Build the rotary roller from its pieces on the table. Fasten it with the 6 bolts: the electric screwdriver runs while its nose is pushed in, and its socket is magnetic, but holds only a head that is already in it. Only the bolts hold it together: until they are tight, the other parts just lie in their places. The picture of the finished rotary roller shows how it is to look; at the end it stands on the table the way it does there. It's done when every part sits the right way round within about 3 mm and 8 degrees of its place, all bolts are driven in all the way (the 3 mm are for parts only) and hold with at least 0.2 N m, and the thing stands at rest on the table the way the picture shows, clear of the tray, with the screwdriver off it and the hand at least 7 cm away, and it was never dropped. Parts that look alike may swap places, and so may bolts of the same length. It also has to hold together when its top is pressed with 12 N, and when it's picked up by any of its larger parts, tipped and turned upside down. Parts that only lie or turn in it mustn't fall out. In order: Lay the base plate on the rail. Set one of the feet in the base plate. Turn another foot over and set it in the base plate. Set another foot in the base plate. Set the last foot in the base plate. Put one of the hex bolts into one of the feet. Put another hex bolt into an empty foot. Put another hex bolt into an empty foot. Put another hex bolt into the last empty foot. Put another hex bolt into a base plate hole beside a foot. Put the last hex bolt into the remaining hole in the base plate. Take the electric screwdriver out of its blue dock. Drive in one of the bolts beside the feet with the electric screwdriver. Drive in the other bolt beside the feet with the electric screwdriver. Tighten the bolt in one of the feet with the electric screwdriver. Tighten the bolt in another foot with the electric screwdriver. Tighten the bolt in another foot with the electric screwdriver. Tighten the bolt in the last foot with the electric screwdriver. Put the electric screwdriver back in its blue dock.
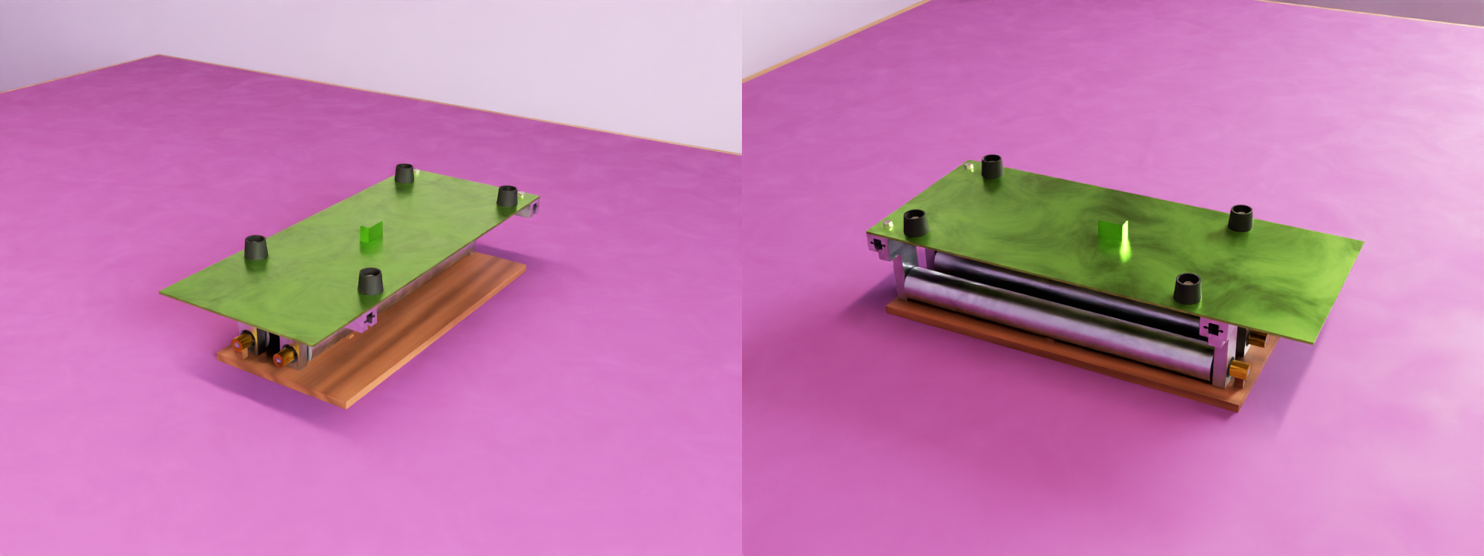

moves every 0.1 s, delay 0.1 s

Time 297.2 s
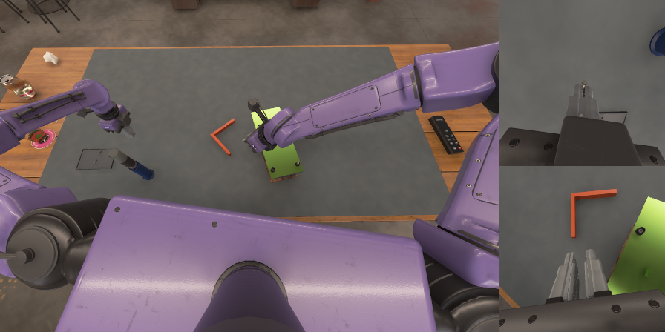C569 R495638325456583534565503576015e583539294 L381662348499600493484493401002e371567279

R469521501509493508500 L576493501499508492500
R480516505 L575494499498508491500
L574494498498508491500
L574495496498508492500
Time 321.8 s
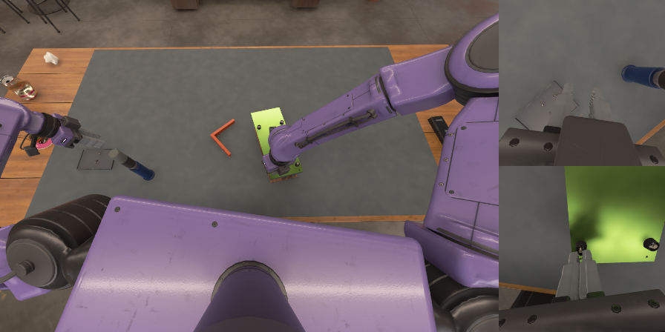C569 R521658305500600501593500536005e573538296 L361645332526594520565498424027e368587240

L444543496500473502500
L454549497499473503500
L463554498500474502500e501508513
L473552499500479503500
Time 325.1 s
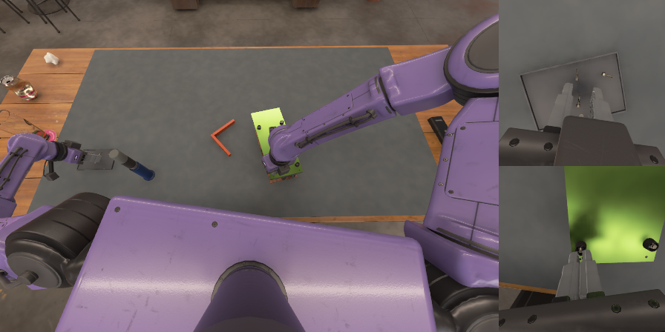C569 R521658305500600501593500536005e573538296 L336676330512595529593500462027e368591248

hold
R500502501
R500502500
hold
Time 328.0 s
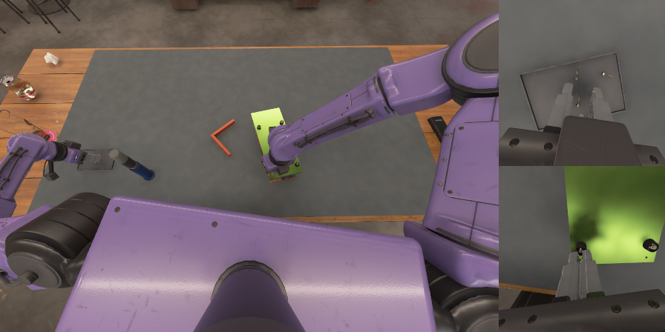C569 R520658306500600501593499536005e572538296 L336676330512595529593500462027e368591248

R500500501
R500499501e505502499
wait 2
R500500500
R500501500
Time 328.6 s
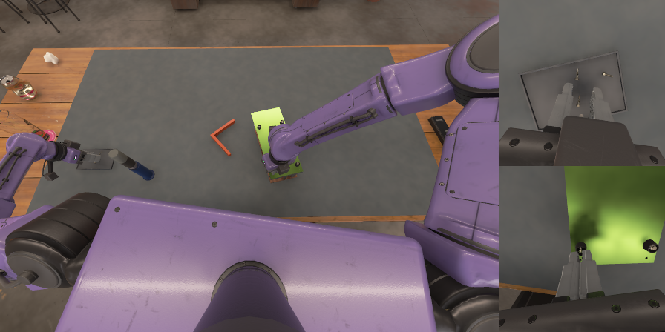C569 R520658306500600501593500536005e573538296 L336676330512595529593500462027e368591248

R500502500
hold
R501502500
hold
hold
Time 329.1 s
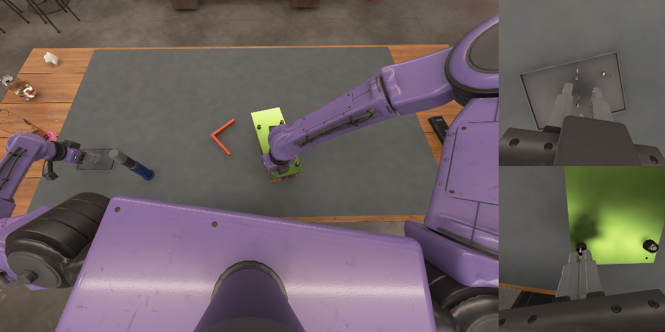C569 R520658306500600501593500536005e573538296 L336675330512595529593500462027e368591248

hold
hold
hold
hold
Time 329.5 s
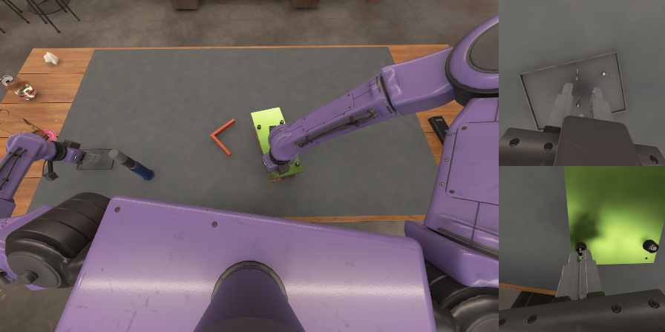C569 R520658306500600501593500536005e573538296 L336676330512595529593500462027e368591248

hold
hold
R500501500
R501499500
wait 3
R500501500
R500502500
hold
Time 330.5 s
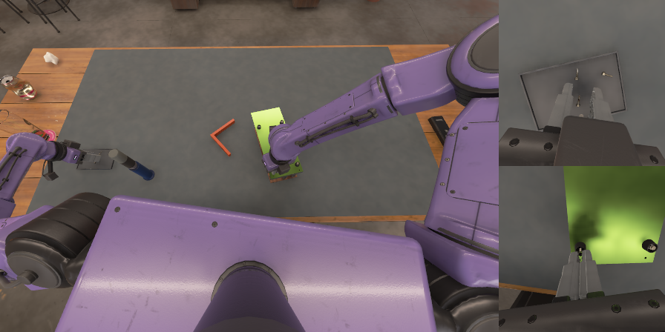C569 R521658306500600501593500536005e573538296 L336675330512595529593500462027e368591248

R500502500
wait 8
R500501500
R501499500
hold
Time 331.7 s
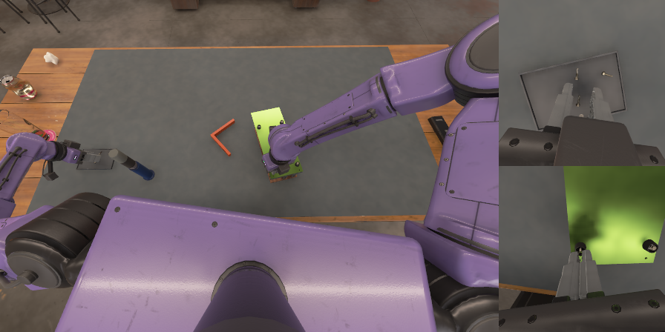C569 R521658306500600501593499536005e573538296 L336675330512595529593500462027e368591248

R500499499
R500500499
hold
R500502499
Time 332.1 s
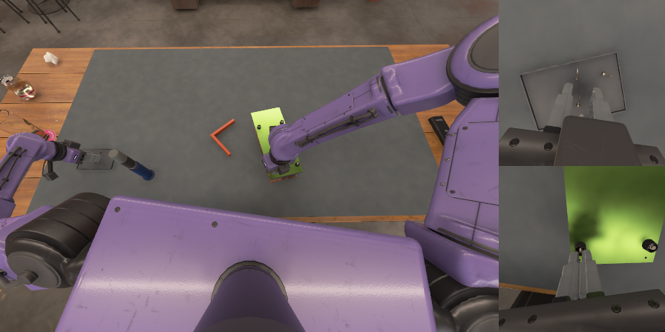C569 R521658306500600501593500536005e573538296 L336675330512595529593500462027e368591248

hold
hold
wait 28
R500501500
R500502500
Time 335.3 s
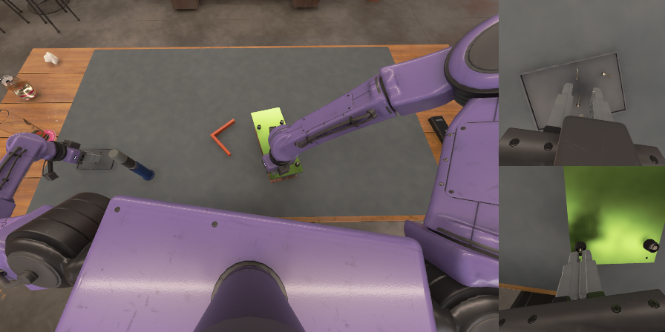C569 R521658305500600501593500536005e573538296 L336675330512595529593500462027e368591248

R500503500
R500503500
R500504500
hold
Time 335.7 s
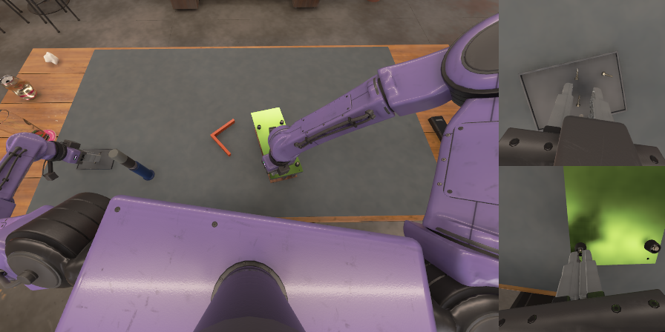C569 R521659305500600501593500536005e573539296 L336675330512595529593500462027e368591248

R500503500
R500502500
R501502500
hold
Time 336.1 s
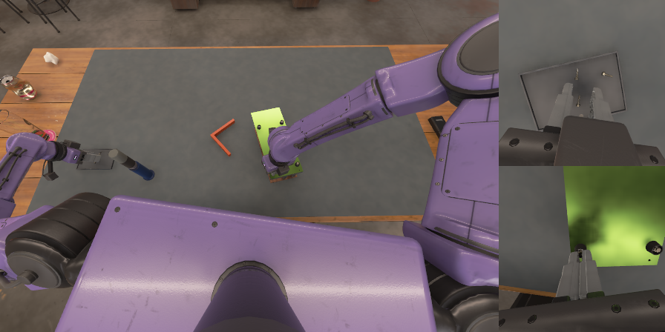C569 R520660306500600501593500536005e572539297 L336675330512595529593500462027e368591248

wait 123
R500501500
hold
hold
hold
hold
hold
hold
hold
hold
hold
hold
hold
hold
hold
hold
hold
hold
hold
hold
hold
hold
hold
hold
hold
hold
hold
hold
hold
hold
hold
hold
hold
hold
L500500500500500500485
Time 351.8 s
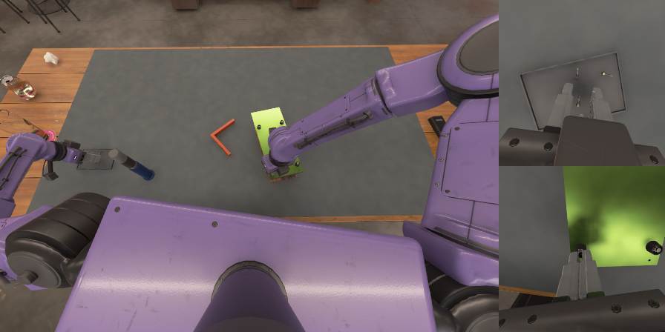C569 R521660306500600501593499536005e572539297 L336675330512595529593500462027e368591248

L500502500
L500505499
L500507500
R501500500500500500515 L499509500
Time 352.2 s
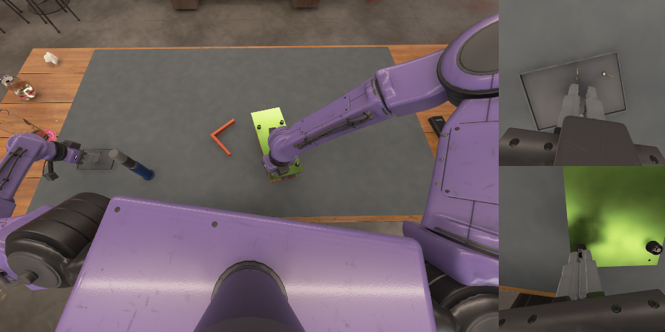C569 R521660306500600501593499536005e572539297 L336676330512595529593500462012e368591248

R501500500500500500507 L499508500
L500507500
hold
hold
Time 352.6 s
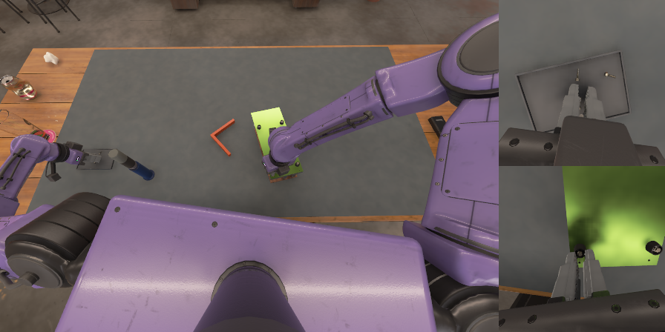C569 R521660305500600501593499536012e572539297 L336679330512595528593500462012e369592249

hold
hold
L500501500500500500488
hold
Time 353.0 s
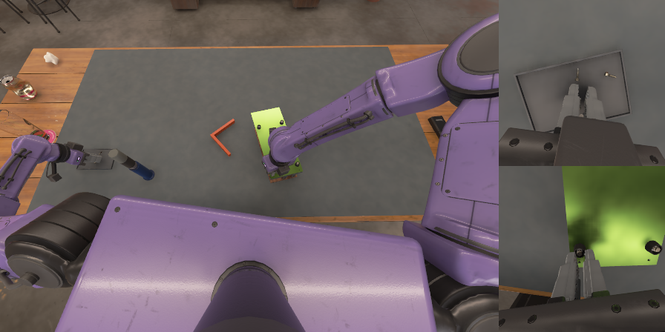C569 R521660306500600501593499536012e572539297 L336679330512595529593500462012e369592249

hold
hold
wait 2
R499498500
R499494500
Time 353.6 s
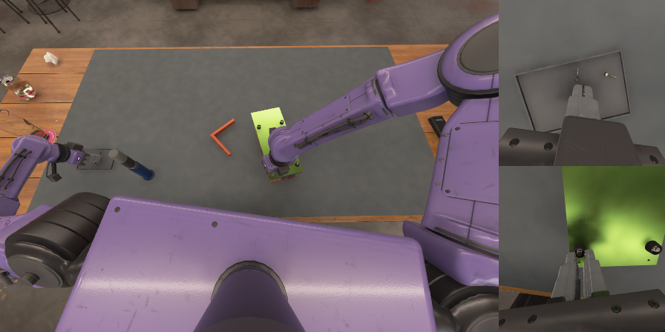C569 R521660306500600501593500536012e572539297 L336679330512595529593500462002e368592249

R498488502
R496480504
R494476506
R492477506
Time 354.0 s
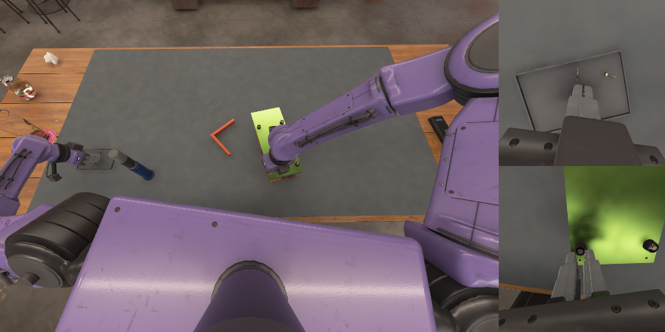C569 R520657306500600501593499536012e573537296 L336679330512595529593500462002e368592250

R493483506
R495490504
hold
hold
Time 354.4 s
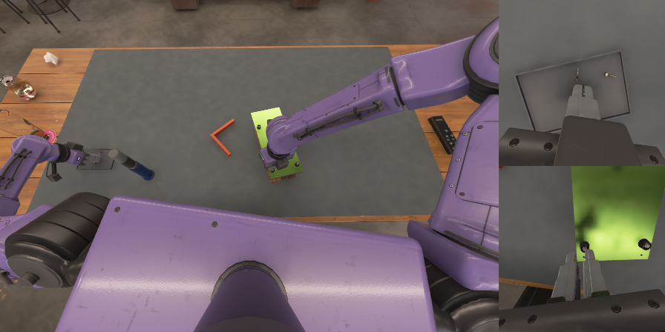C569 R518651308500600501593500536012e574534294 L336679330512595529593500462002e369592249

hold
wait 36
R500498500499501501500 L499499500
R500495500499502501500 L499494500e501501497
R498490500498507502506 L499487503499497499500
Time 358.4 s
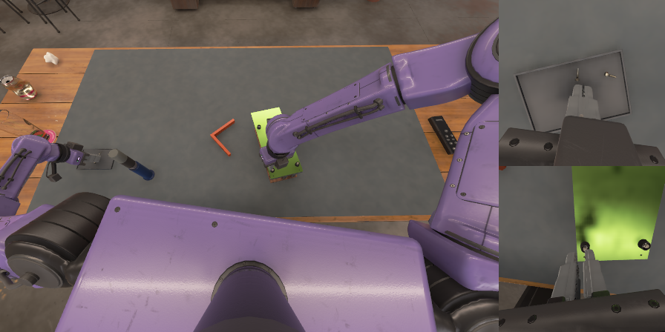C569 R518650308500600501593500536012e574534294 L336679330512595529593500462002e369592249

R497485500495513504500 L499478508497493498500
R494481501492522506497 L502473514494485497500
R492480502489530508500e522502495 L509472523491476495500
R488481505487537510500 L523475529488470493500
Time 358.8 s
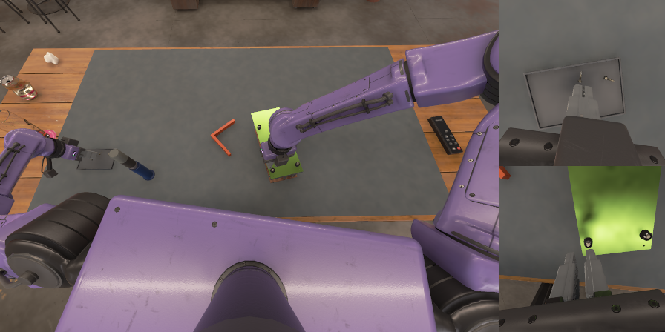C569 R517646308495600496598505521014e577533293 L336673333511596526596497471002e368590250

R484482507486540511500 L538479530487467492500
R480484510485541512500 L551482526487468493500e497473525
R478486511485541512500 L561486519488471493500
R475489513485542512500 L566488514490474494500
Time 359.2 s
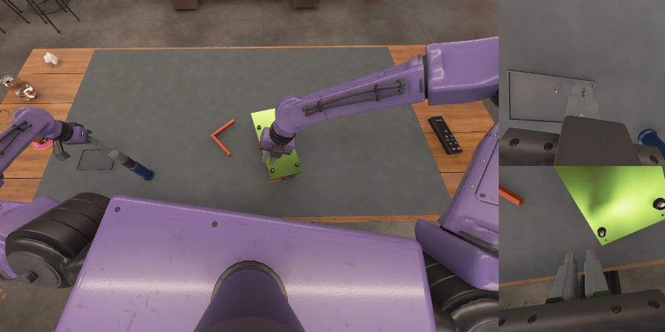C569 R512641310480597487596517479014e583535291 L347667341511598517599488505002e366581259

R473491514485542511500 L568490510491476494500e499489509
R472493517486542511500 L569492508491478494500
R471494518486541512500 L570493506492479494500
R471497518486541512500 L571494504492480495500
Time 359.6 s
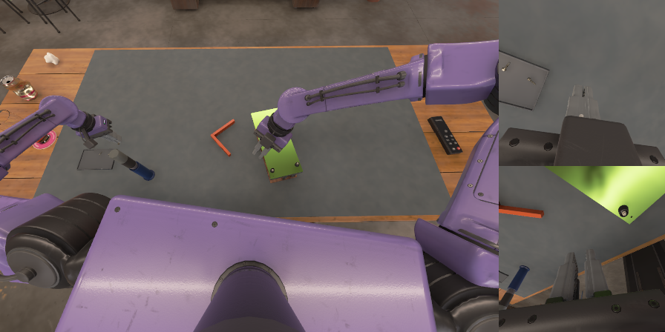C569 R504638316462591485575520437014e585538292 L367664345513599510594485531002e366576262

R472499518486542512500 L572494500492481495500
R473502518486542512500 L572495498493481495500
R473505517486542512500 L573496497493482495500
R474508516486541512500 L572497497493482495500
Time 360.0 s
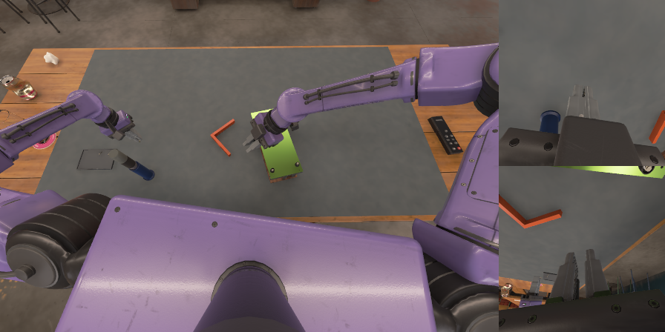C569 R495637322446584492537516409014e584540294 L389662345516599505585484551002e366572267

R474511514486539511500 L571496496493483495500
R476514512488535510500 L571495496493483495500
R477518509491527508500 L572493495493483495500
R480518506494519505500 L572493493493482495500
